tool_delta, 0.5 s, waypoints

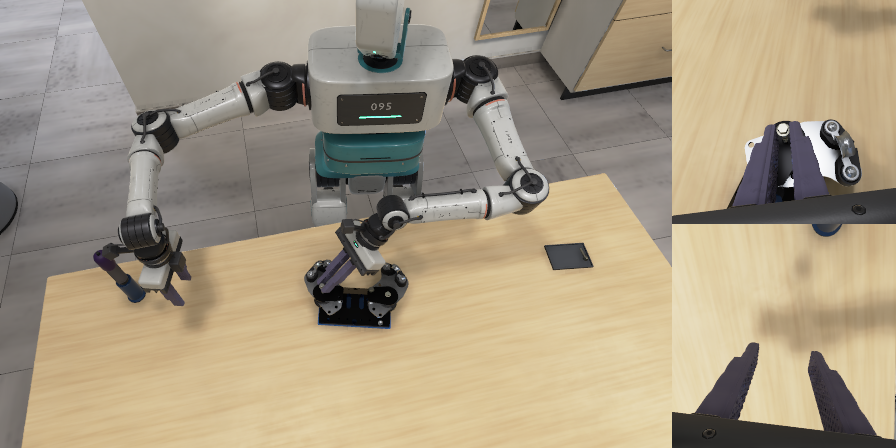R -376 965 441, 0 100 0, 7 0 100, 55. L -34 988 463, -58 76 -30, -46 0 89, 13. Base. Camera 1114, -1 84 54, 100 1 0

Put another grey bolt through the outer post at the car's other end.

R501501500500500500500 L497501500500499500487 B500500500
